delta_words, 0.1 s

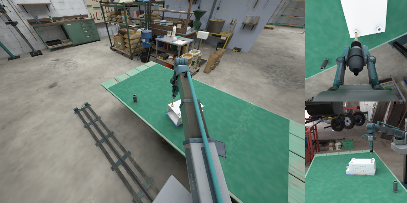R 174 516 602, 1 100 0, 31 0 -95, 29. Base. Head 44 46. Camera 811, 0 72 70, 100 0 0

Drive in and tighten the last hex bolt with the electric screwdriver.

R right 1 away 1 tipaway 0 close 29
